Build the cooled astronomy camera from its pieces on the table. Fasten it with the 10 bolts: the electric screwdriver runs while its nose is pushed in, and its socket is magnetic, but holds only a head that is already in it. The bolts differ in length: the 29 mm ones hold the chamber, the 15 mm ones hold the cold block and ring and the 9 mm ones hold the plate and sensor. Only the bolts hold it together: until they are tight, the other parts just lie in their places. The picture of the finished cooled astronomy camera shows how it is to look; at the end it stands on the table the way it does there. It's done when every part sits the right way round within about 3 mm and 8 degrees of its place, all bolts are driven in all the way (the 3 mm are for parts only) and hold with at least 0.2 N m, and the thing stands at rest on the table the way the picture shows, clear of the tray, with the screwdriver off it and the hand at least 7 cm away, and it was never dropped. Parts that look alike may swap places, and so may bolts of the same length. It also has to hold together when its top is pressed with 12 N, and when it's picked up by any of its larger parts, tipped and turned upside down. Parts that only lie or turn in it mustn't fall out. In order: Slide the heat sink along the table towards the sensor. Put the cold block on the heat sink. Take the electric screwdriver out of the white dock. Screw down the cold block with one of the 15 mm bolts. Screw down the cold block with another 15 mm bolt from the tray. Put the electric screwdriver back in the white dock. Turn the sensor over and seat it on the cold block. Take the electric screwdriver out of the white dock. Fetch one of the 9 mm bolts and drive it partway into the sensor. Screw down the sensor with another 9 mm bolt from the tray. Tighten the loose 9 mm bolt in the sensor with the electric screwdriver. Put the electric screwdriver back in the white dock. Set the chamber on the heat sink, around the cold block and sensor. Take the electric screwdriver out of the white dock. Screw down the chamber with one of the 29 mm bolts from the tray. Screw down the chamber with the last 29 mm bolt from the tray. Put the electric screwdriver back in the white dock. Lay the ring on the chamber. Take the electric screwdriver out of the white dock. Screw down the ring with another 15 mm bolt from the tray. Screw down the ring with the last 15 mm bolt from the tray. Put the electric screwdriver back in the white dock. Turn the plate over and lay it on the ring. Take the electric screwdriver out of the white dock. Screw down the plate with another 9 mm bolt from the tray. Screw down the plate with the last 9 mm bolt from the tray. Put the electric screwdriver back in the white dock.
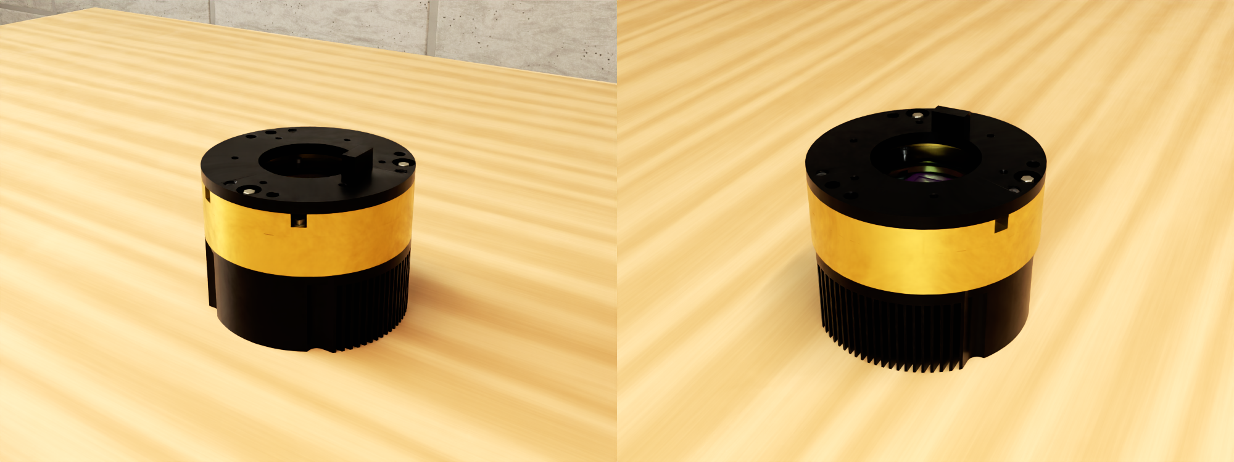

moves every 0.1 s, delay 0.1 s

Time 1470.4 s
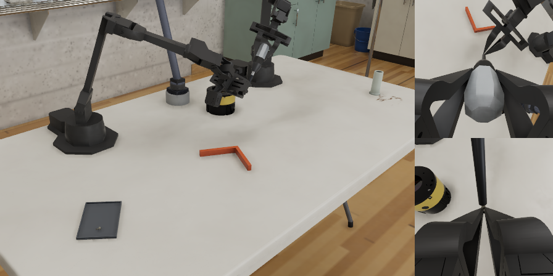C527 R534645616546574548570503429002 L547614632461579453408466519033

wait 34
R502484499
R502481501
R503479502
hold
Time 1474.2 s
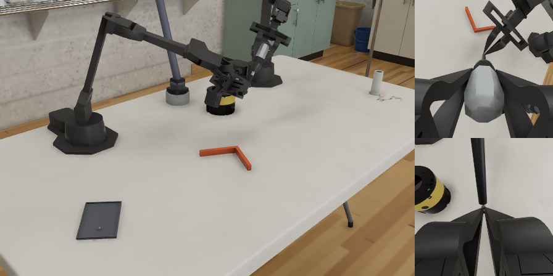C527 R534645616546574548570503428002 L547614632461579453408466519033

hold
hold
hold
hold
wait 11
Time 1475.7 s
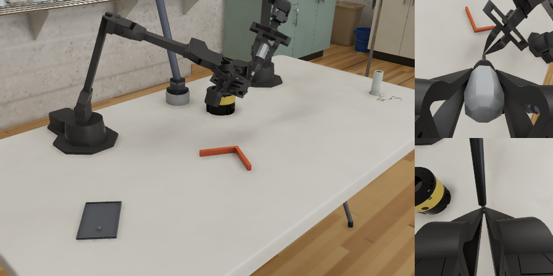C527 R534645616546574548569503428002 L547614632461579453408466519033

hold
hold
hold
hold
hold
hold
R501482503
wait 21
R502482502
R503481503
R504480505
hold
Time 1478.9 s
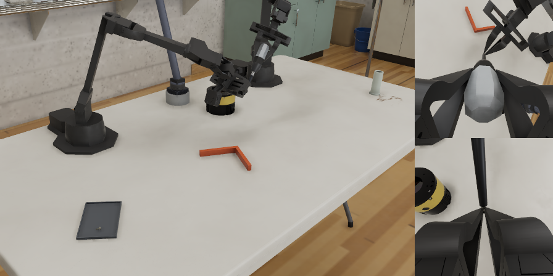C527 R534644616546574548569503428002 L547614632461579453408466519033

L498487500496502499500
L498487500491512493500
L498487500485523486500
L498486500481531482500
